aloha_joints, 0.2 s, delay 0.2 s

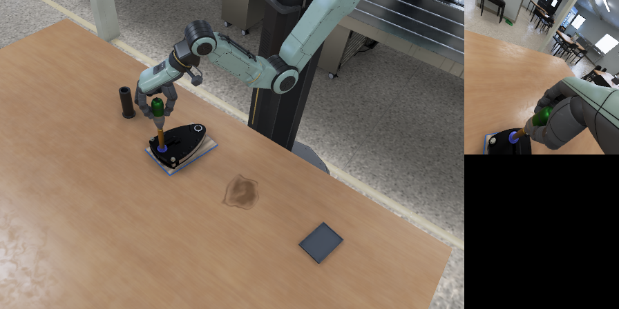R joints 92 25 107 -13 -97 18, 29 -608 215, 2 -1 -100, -43 -90 0, 25, tips 21 32 149, 32 76 150, 8 77 149, -14 52 68. Torso joints 638. Base. Camera 795 -870 998, -52 37 -77, 50 86 7
[1.612, 0.444, 1.868, -0.228, -1.689, 0.308, 0.22, 0.021, 0.032, 0.149, 0.032, 0.076, 0.150, 0.008, 0.077, 0.149, -0.014, 0.052, 0.068, 0.638, 0.000, 0.000, 0.000]

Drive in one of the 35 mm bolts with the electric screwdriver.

[1.612, 0.444, 1.866, -0.228, -1.691, 0.307, 0.09, 0.024, 0.066, 0.137, 0.028, 0.059, 0.144, 0.008, 0.063, 0.143, -0.014, 0.052, 0.068, 0.637, 0.000, 0.000, 0.000]
